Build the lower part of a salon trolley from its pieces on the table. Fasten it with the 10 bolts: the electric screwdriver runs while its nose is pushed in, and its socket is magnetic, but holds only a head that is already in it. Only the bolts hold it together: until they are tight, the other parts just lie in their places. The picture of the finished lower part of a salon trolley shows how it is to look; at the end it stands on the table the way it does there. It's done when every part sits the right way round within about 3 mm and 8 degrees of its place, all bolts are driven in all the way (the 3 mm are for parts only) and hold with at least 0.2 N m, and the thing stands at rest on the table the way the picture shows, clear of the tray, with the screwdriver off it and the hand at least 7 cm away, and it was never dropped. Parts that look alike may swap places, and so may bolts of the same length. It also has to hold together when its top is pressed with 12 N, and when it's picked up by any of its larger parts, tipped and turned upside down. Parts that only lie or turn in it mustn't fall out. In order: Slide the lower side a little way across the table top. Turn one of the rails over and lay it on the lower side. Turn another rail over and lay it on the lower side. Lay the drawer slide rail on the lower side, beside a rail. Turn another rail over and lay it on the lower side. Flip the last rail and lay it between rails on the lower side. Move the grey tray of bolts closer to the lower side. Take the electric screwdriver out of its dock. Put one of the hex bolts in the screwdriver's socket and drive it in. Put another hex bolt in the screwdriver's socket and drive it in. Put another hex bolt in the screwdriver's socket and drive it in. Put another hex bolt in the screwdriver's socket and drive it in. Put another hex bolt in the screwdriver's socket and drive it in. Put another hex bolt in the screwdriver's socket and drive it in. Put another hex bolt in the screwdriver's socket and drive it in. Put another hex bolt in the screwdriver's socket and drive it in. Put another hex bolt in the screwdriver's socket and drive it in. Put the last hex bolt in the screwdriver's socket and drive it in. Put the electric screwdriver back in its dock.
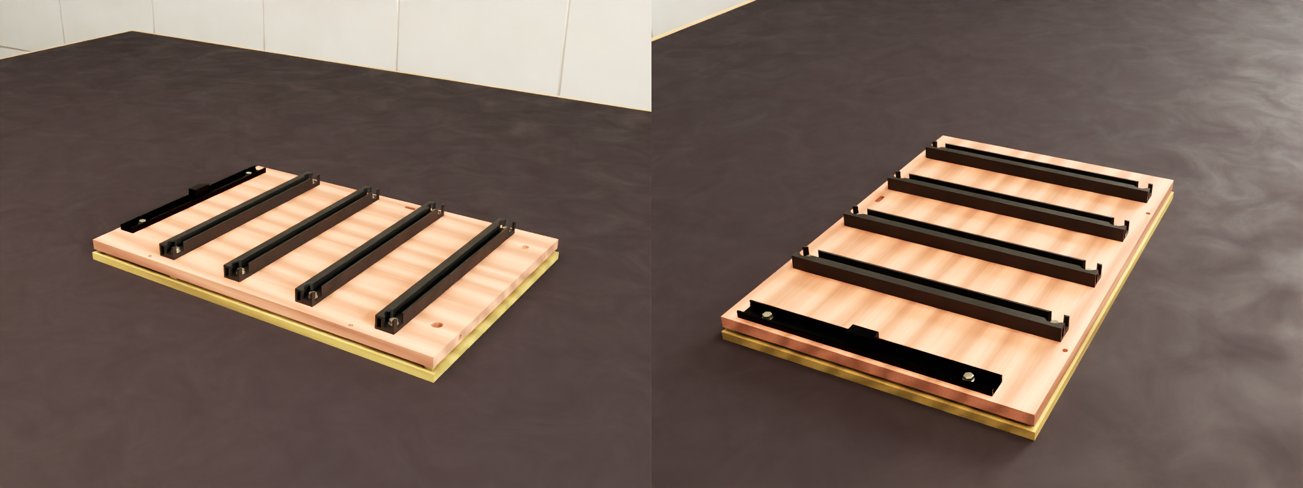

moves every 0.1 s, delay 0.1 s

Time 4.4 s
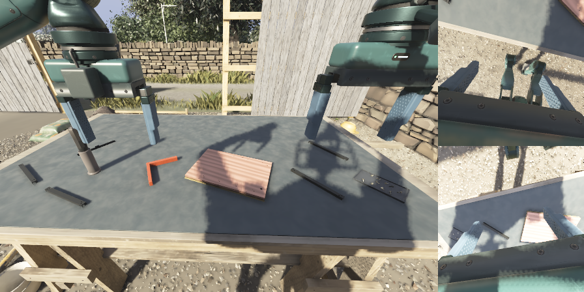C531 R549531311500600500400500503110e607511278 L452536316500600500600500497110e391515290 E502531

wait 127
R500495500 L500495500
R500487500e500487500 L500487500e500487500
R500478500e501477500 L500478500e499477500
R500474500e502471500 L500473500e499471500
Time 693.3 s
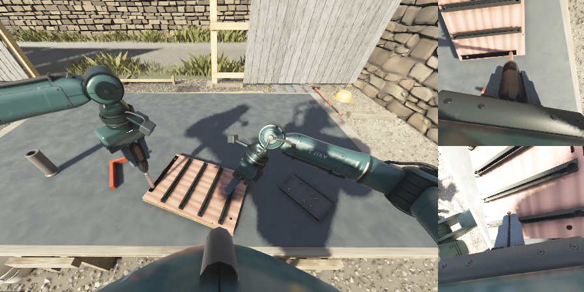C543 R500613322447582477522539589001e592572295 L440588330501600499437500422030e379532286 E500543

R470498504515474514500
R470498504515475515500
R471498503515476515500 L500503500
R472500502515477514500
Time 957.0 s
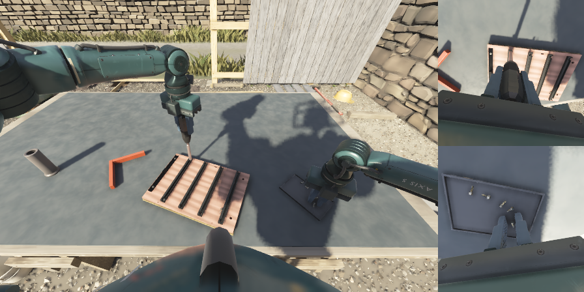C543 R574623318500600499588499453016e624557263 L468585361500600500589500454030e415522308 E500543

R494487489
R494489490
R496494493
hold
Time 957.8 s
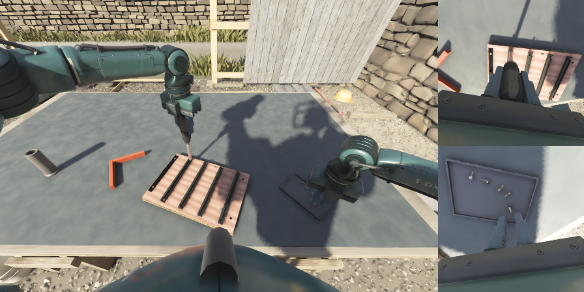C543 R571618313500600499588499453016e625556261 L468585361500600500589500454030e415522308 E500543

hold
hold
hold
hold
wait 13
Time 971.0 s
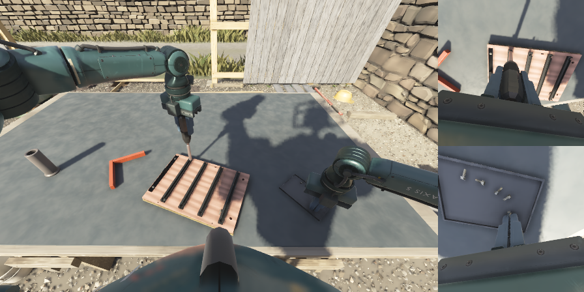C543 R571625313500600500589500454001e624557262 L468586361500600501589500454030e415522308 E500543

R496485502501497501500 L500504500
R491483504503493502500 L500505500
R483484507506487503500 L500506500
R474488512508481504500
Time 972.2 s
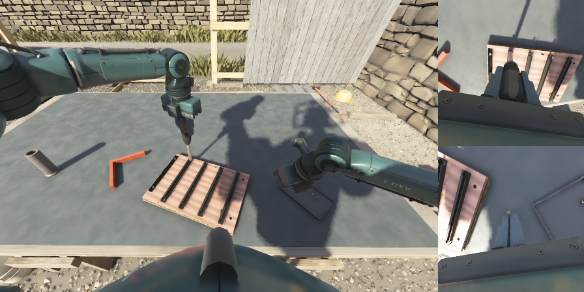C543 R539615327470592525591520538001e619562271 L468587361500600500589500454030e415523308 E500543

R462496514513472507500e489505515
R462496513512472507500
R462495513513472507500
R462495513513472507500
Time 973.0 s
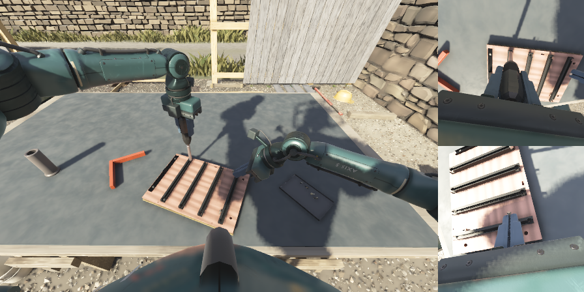C543 R508612337435575516532507595001e606569285 L468587361500600500589500454030e415523308 E500543

R484512505506487503500
R491516503504493502500
R497517501
R500515500500499500500 L500505500
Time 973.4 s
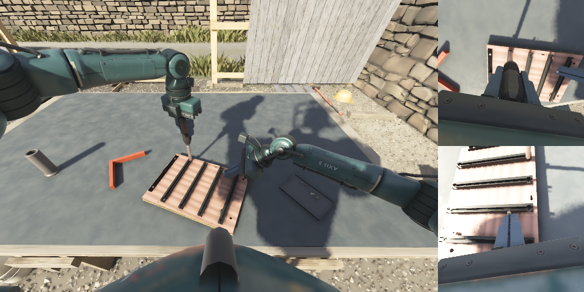C543 R502617339430570511515500599001e600574288 L468587361500600501589500454030e415523308 E500543

R500511500
R500507501 Le499498500
R500504500
R501505500
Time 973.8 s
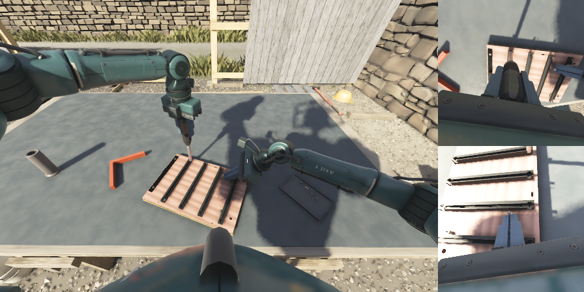C543 R502621339429570510515500599001e599576288 L468588361500600501589500454030e415524308 E500543

hold
L500505500
hold
hold
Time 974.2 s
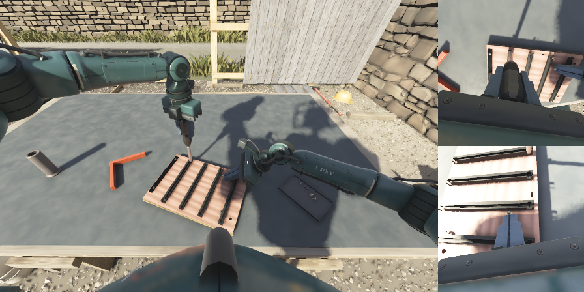C543 R502621340429570511515500599001e599576287 L468589361500600501589500454030e415524309 E500543

hold
hold
hold
hold
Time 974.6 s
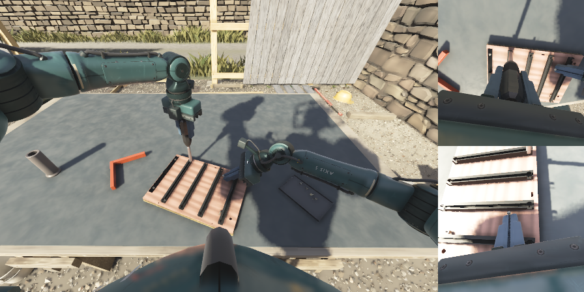C543 R502621340429570511515500599001e599576287 L468589361500600501589500454030e415524309 E500543

hold
hold
hold
hold
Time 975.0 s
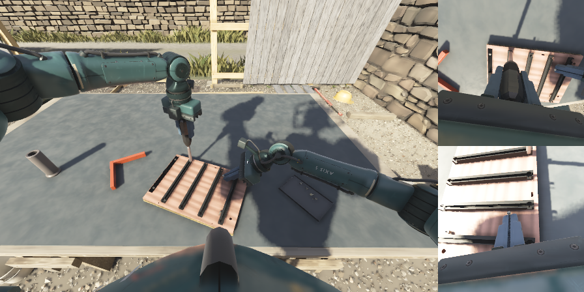C543 R502621340429570511515500599001e599576287 L468589361500600501589500454030e415524308 E500543

hold
hold
hold
hold
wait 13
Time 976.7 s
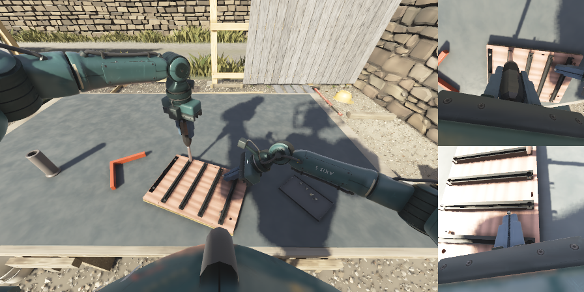C543 R502621340429570511515500599001e599576287 L468589361500600501589500454030e415524309 E500543

hold
hold
hold
hold
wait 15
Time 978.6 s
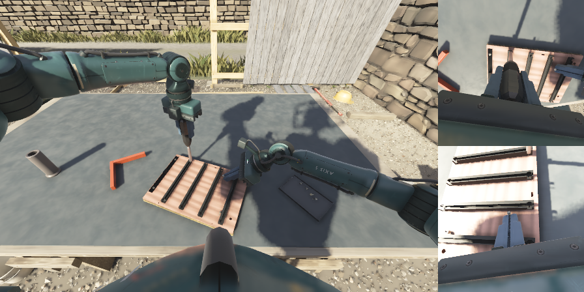C543 R502621340429570511515500599001e599576287 L468589361500600501589500454030e415524308 E500543

hold
hold
hold
hold
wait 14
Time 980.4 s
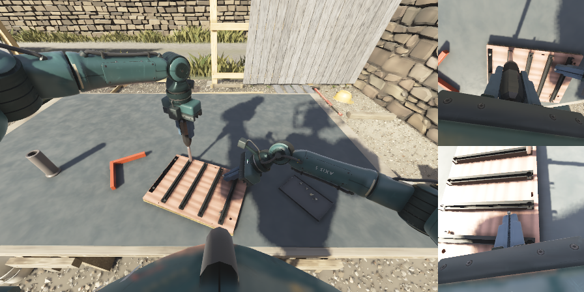C543 R502621340429570511515500599001e599576287 L468589361500600501589500454030e415524308 E500543

hold
hold
hold
hold
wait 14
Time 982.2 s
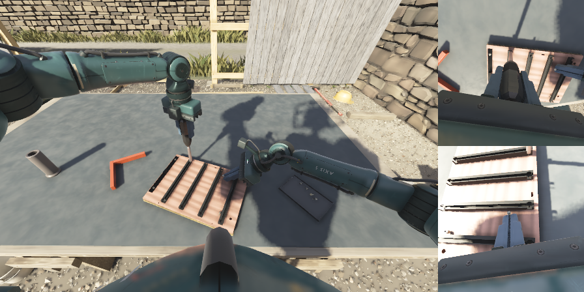C543 R502621340429570511515500599001e599576287 L468589361500600501589500454030e415524308 E500543

hold
hold
hold
hold
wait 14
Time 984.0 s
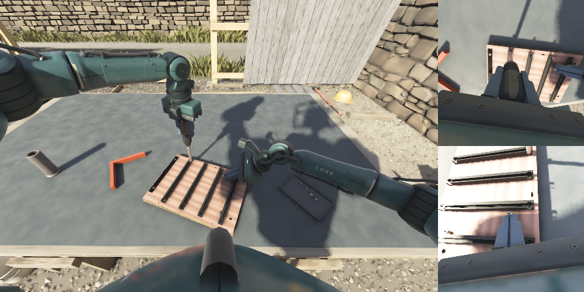C543 R502621340429570511515500599001e599576287 L468589361500600501589500454030e415524308 E500543

hold
hold
hold
hold
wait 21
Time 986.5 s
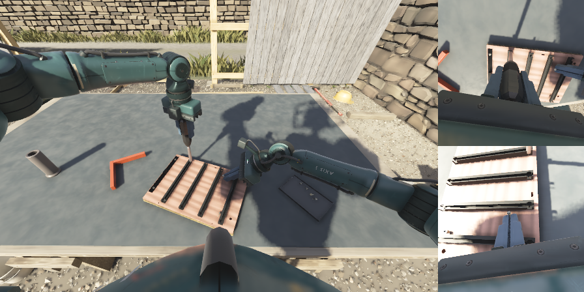C543 R502621340429570511515500599001e599576287 L468589361500600501589500454030e415524308 E500543

hold
hold
hold
hold
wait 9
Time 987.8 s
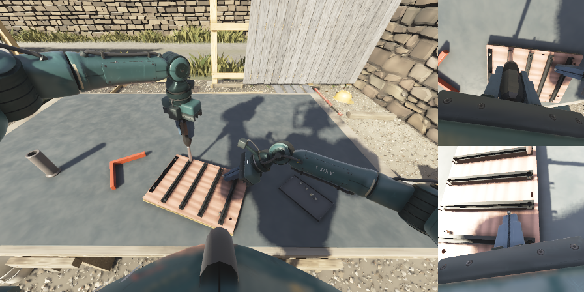C543 R502621340429570511515500599001e599576287 L468589361500600501589500454030e415524308 E500543

hold
hold
hold
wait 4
L500502500
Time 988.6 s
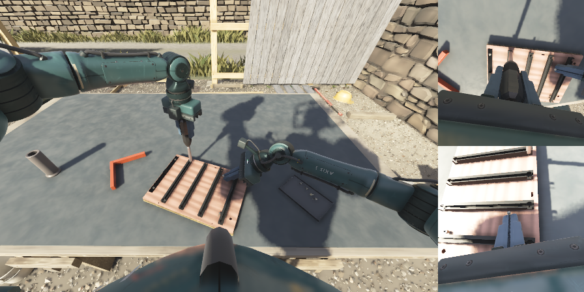C543 R502621340429570511515500599001e599576287 L468589361500600501589500454030e415524308 E500543

L500497500
L500490500
L502481497
L506471491
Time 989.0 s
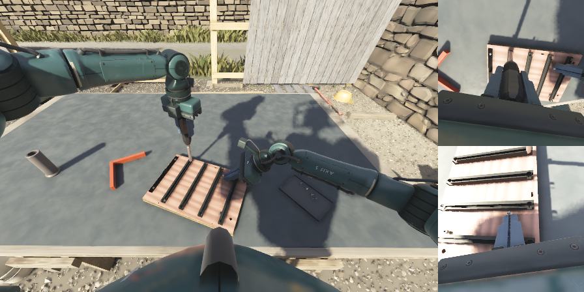C543 R502621339429570510515500599001e599575287 L469585360500600501589500454030e415522308 E500543

R500501499 L513470483
R500496499 L520470476
R498487496500500503500 L525471469e505479495
R496477492502500508500 L528471465
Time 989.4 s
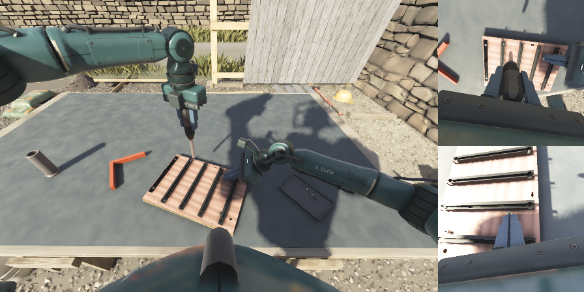C543 R502619339429569510515501599001e600575287 L476572351500600501589500454030e415515305 E500543

R494471485503500516500 L528472463
R491469479503500524500 L528473463
R489469475504500528500 L527473463e512480494
R490471475504500527500 L526475465
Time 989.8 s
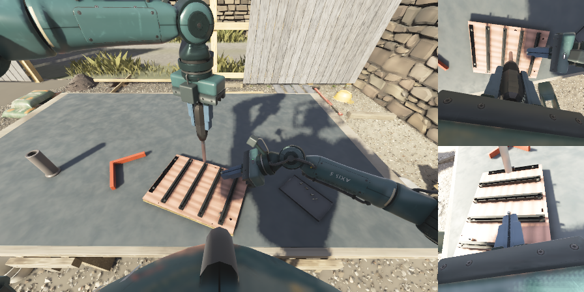C543 R499608332414550513515501599001e604577281 L486563337500600501589500454030e418509304 E500543

R492476480503500522500 L523480470
R495484487502500516500 L519489476
R497492493502500509500 L512499484499500500500
R499497497501500504500 L506507492
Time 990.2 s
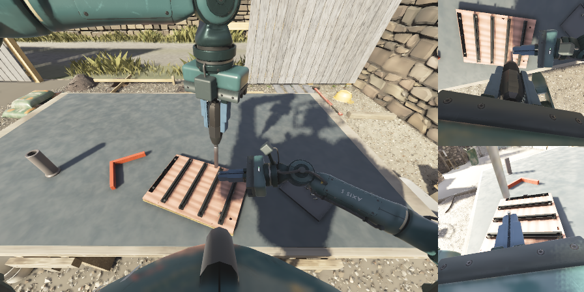C543 R496599325404522515515500599001e606585269 L495556325500600501589500454030e423502302 E500543

L502509498
L500508500
L500504500
hold
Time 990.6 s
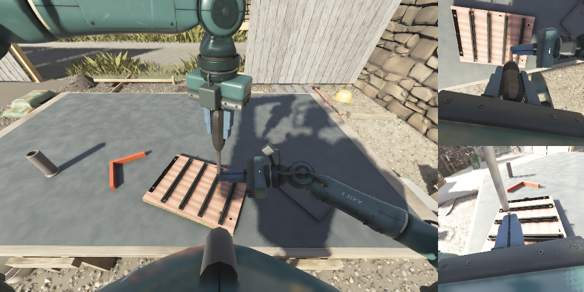C543 R496599325403521515515500599001e606586268 L496559324500600500589500454030e424503303 E500543

R500500500
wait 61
L500500500
L500502501e501497499
L500503501
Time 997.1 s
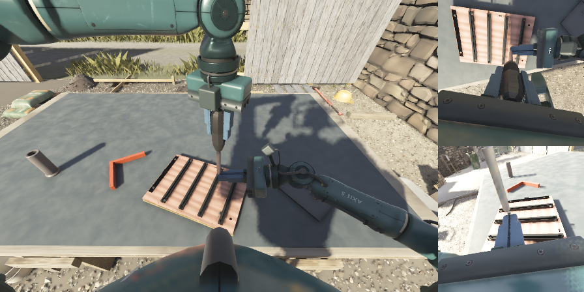C543 R496599325403521515515500599001e606586268 L496560325500600500589500454030e424504303 E500543

L500503501
L500503500500495500500
L500502500500489500500
L500501500500484500500
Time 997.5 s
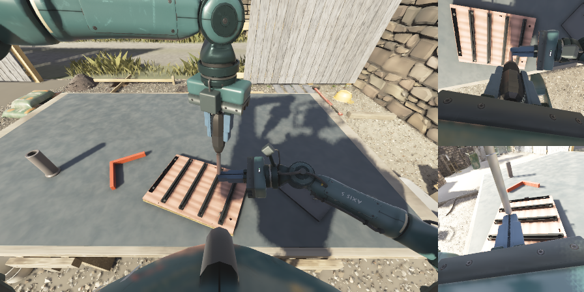C543 R496599325403522515515500599001e606586268 L496561325500600500591500458030e424503303 E500543

L500500500500484500500
L500500500500493500500
L500500500500507500500
L500500500500517500500
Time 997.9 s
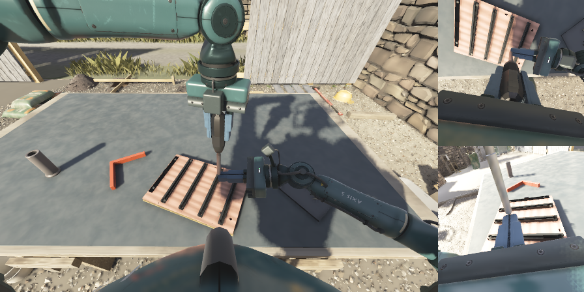C543 R496599325403522515515500599001e606586268 L496561325500600501595500469030e424503303 E500543

L500500500500520500500
L500500500500519500500e499503501
L500500500500519500500
L500500500500519500500
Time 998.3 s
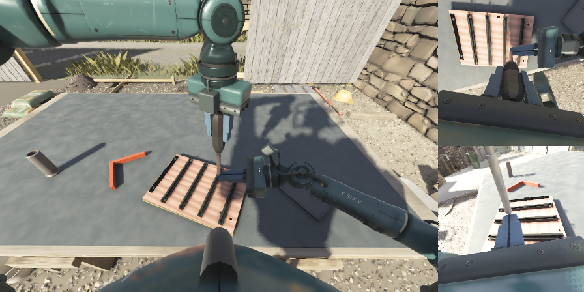C543 R496599325403522515515500599001e606586268 L496561325500600500585500447030e424504304 E500543

L500500500500520500500
L500500499500520500500
L500499499500519500500
L500499499500519500500e500501501
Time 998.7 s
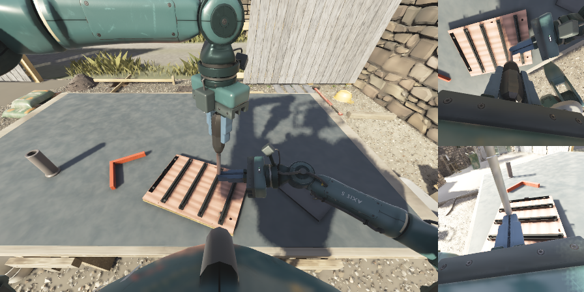C543 R496599325403521515515500599001e606586268 L496561325501600500566500425030e423507305 E500543

L500499500500519500500
L501499500500519500500
L501499500500519500500
L500499500500519500500
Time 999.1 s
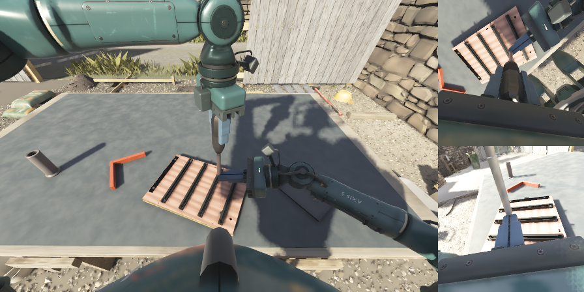C543 R496599325403521515515500599001e606586268 L496562325500600500543500410030e423508305 E500543

L500499499500519500500
L500499499500519500500
L500499499500519500500e500502501
L500500500500509500500
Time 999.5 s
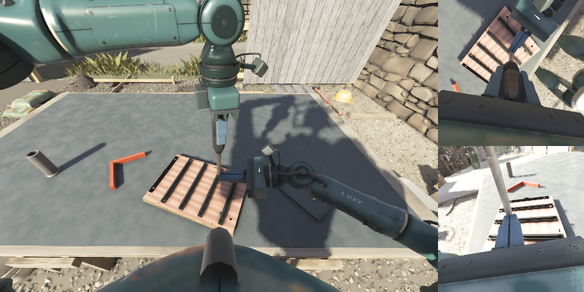C543 R496599325403521515515500599001e606586268 L496562325500600500517500401030e423510306 E500543

L500500500500495500500
L500500500500490500500
hold
hold
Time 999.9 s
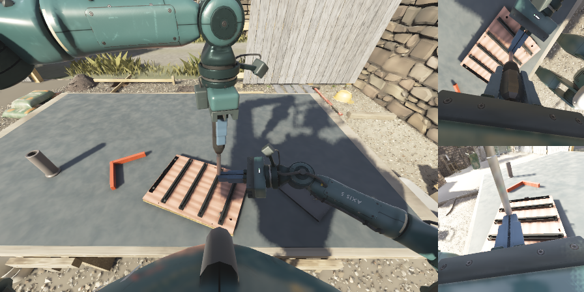C543 R496599325403522515515500599001e606586268 L496562325500600500520500402030e423510306 E500543

hold
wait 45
R500500500500500500514
R500500500500500500508
hold
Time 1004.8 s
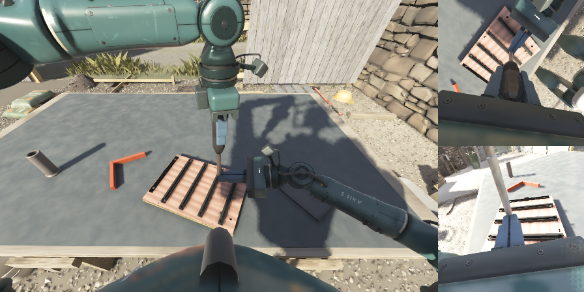C543 R496599325403522515515500599009e606586268 L496562325500600500520500402030e423510306 E500543

hold
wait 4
R503500499
R509499499500499499500
R517499500500499496507 L500498499
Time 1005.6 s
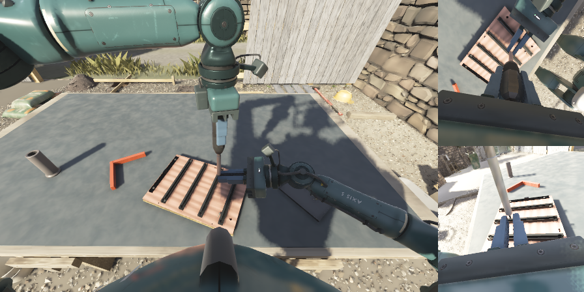C543 R496599325403522515515500599009e606586268 L496562325501600500520500402030e423510306 E500543

R527501502500499491500 L500497498
R536506504500498484500 L500498495
R545511506499496476500 L501504489
R550514508499495471500 L502511481
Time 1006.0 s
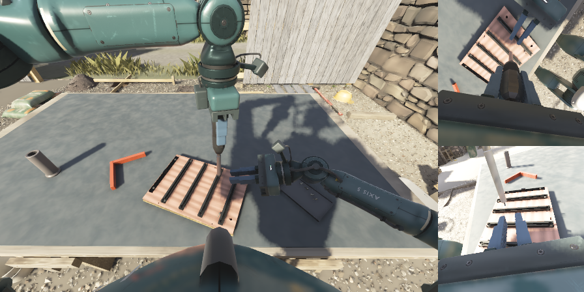C543 R509601325408538512512498599016e614575268 L496562323501600500520500402030e423510306 E500543

R554514510499495468500 L502519471e498501500
R556515510499496467500 L502524464
R558514511499496466500 L503527462
R558513511499495466500 L503527466
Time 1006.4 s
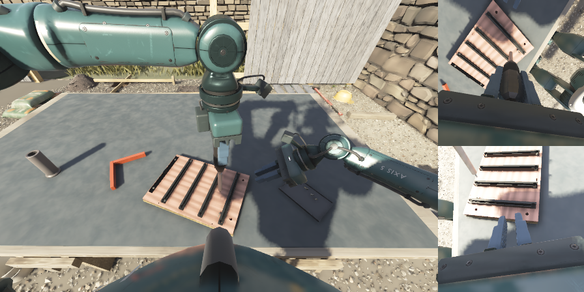C543 R528606329429570506505496600016e618565270 L497569313501600501520501402030e422511306 E500543

R558513511499495466500 L503526473
R556513510499495468500 L502523483e506506503
R552513510499495470500 L500519491
R546514509499496473500 L499514497
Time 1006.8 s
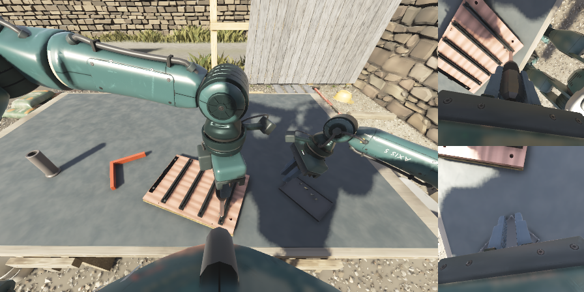C543 R552611333469595502496497600016e618559274 L498580302501600501520500402030e424514308 E500543

R533516506499497480500 L499508499
R521516504499498487500 L500503500
R509513502
R503508501500499497500
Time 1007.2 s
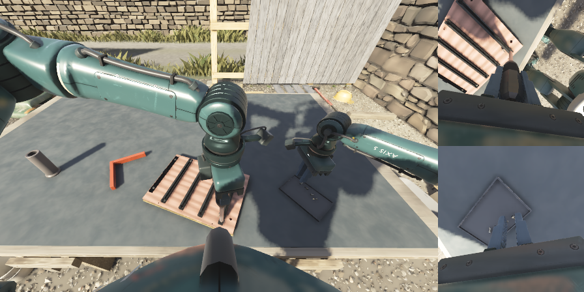C543 R568618336499600500491500600016e615559278 L498584301501600500520500402030e424516308 E500543

R500504499
R499501500500500500500
hold
R500500500
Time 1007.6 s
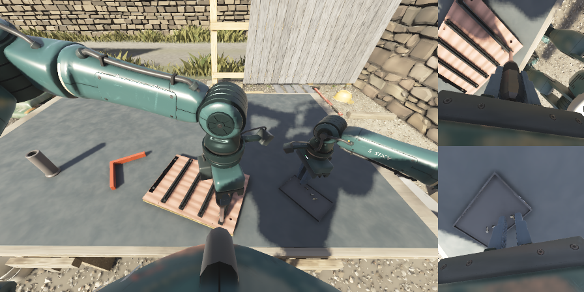C543 R568619336500600500491500600016e615559278 L498584301501600500520500402030e424516308 E500543

hold
hold
hold
hold
L500500500
hold
hold
L500499500
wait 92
R500501500500500500496
R500505500 L500500500
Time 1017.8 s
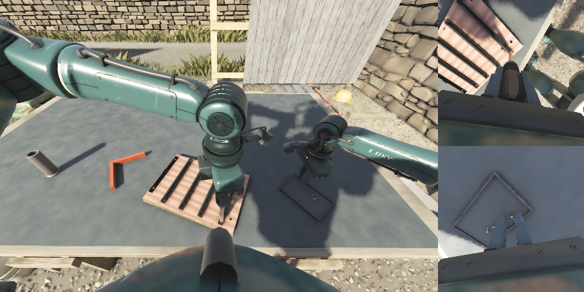C543 R568619336500600500491500600012e615559278 L498584301501600500520500402030e424516308 E500543

R500510500 L500502500
R500510500 L500503500
R500509500 L500503500
R500509500 L500502500
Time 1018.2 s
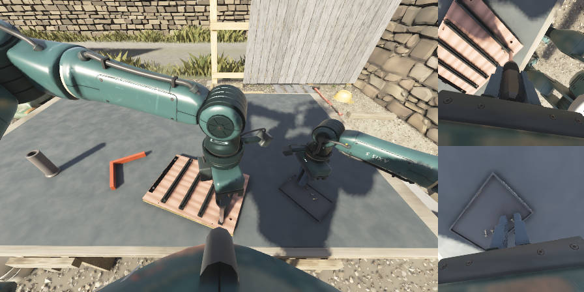C543 R568623336500600500491500600012e615560278 L498585301501600500520500402030e424516308 E500543

R500510500 L500502499
R500508500
R500504500500500500495 L500502500
hold
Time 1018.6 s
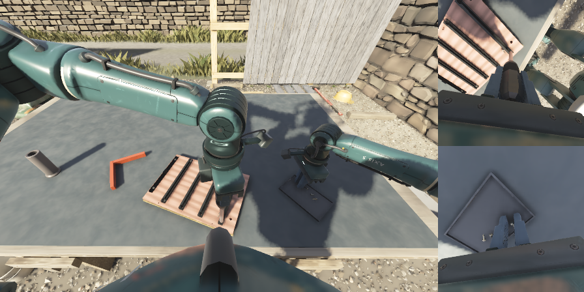C543 R568626336500600499491500600012e614562278 L498586301501600501520501402030e424516309 E500543

hold
R500500500500500500497
hold
hold
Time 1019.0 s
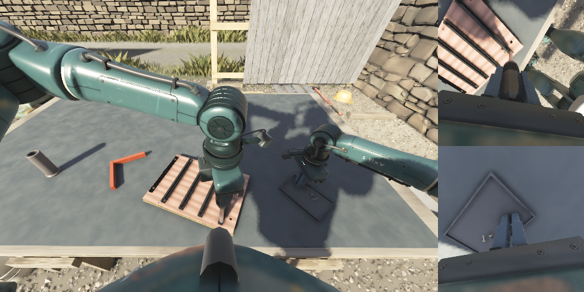C543 R568626336500600500491500600006e614562278 L498586301501600500520500402030e424517309 E500543

R500500500500500500507
R500499500
R498499499
R495498497
R491498496
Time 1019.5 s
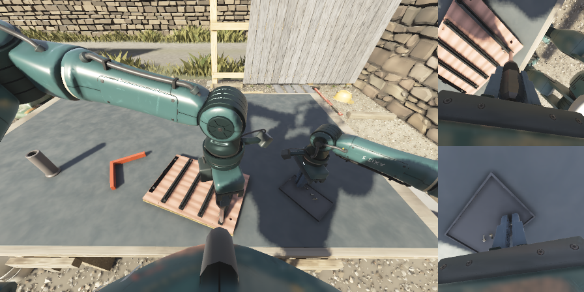C543 R568626336500600500491500600006e614562278 L498586301501600500520500402030e424517309 E500543

R488499494
R487501494
R490502494
R493502496
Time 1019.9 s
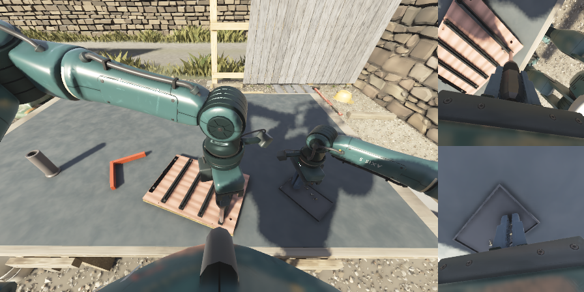C543 R563626334500600500491500600006e613563279 L498586301501600500520500402030e424517309 E500543

hold
R498500500500500500515
R500500500500500500510
hold
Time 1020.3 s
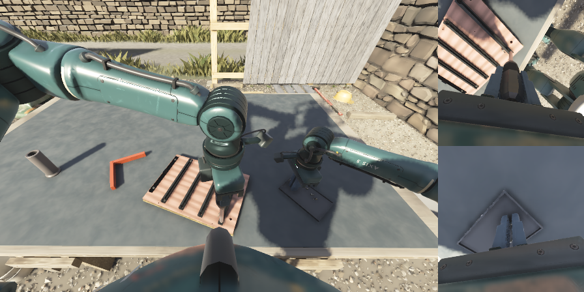C543 R562626333500600499491501600009e613563279 L498586301501600500520500402030e424517309 E500543

R500500500
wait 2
R500499500
R501495501500498500500
R502490501500495500500
